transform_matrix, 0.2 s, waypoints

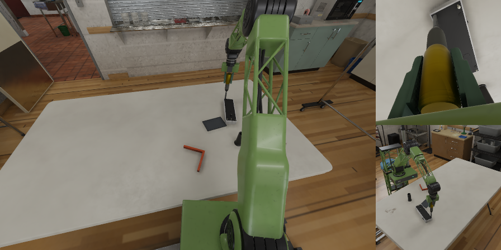R 951 -63 183, -16 -3 -99, -24 -97 7, 34. Base. Head 2 48. Camera 19 197 747, 67 2 -74, 3 -100 0
matrix: 0.957 -0.242 -0.159 0.951 -0.250 -0.968 -0.028 -0.063 -0.147 0.066 -0.987 0.183; gripper: 0.034
base: 0.000 0.000 0.000
head: 0.034 0.836

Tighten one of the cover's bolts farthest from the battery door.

matrix: 0.954 -0.240 -0.182 0.955 -0.259 -0.962 -0.089 -0.053 -0.154 0.132 -0.979 0.182; gripper: 0.025
